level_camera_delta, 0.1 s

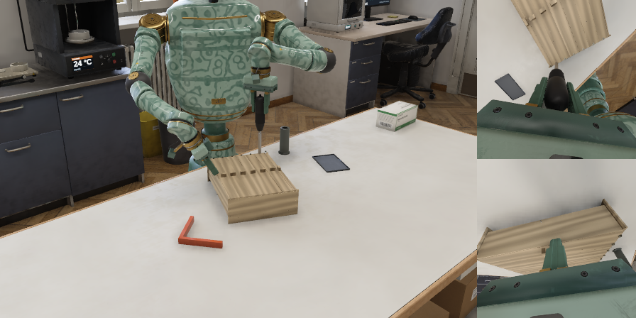R -84 734 1532, 49 86 13, -26 1 97, 0. L 75 573 1702, 0 100 0, -90 0 44, 35. Base. Camera 834, 0 41 91, 100 0 0

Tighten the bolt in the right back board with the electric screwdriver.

R500504501500500501501 L501504500500500500465
